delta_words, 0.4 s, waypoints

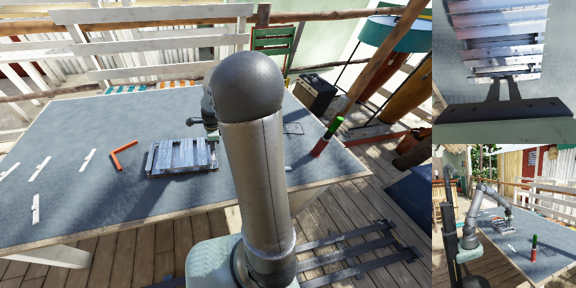R -17 551 487, 0 100 1, -12 -1 99, 17. Base. Camera 630, 0 74 67, 100 0 0

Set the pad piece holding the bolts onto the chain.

R down 5 close 6 B500500500
